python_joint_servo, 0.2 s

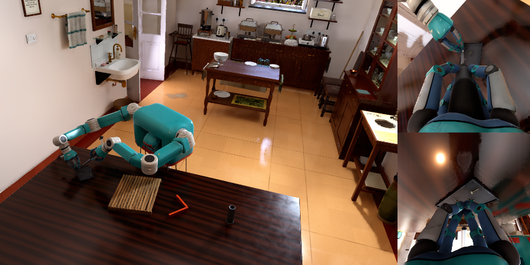R joints 64 41 -41 58 94 -98 -140, 551 -245 802, -24 44 -86, -92 19 35, 0, tips 0 -6 124, 7 0 125, 0 4 126, -6 0 124. L joints 85 25 -65 95 -114 55 -58, 486 -124 919, 30 -64 -71, -86 -50 8, 22, tips 0 20 123, 19 0 122, 0 -16 122, -16 0 122. Torso joints 340. Base. Camera 1261 1415 2069, -66 -57 -49, -69 72 8
right.servo_j([1.114, 0.723, -0.723, 1.011, 1.640, -1.716, -2.438])
right.gripper.move(0.000)
right.move_thumb(0.000, -0.006, 0.124)
right.move_index(0.007, 0.000, 0.125)
right.move_middle(0.000, 0.004, 0.126)
right.move_ring(-0.006, 0.000, 0.124)
left.servo_j([1.483, 0.430, -1.142, 1.650, -1.987, 0.958, -1.012])
left.gripper.move(0.022)
left.move_thumb(0.000, 0.020, 0.123)
left.move_index(0.019, 0.000, 0.122)
left.move_middle(0.000, -0.016, 0.122)
left.move_ring(-0.016, 0.000, 0.122)
torso.move(0.340)
base.move(0.000, 0.000, 0.000)

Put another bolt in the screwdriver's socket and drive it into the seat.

right.servo_j([1.114, 0.722, -0.723, 1.009, 1.641, -1.718, -2.439])
right.move_thumb(0.000, 0.008, 0.116)
right.move_index(-0.013, 0.000, 0.112)
right.move_middle(0.000, -0.016, 0.113)
right.move_ring(0.014, 0.000, 0.112)
left.servo_j([1.484, 0.430, -1.141, 1.652, -1.986, 0.959, -1.011])
left.gripper.move(0.007)
left.move_thumb(-0.001, -0.003, 0.109)
left.move_index(-0.012, -0.002, 0.101)
left.move_middle(-0.005, 0.013, 0.101)
left.move_ring(0.014, -0.002, 0.101)
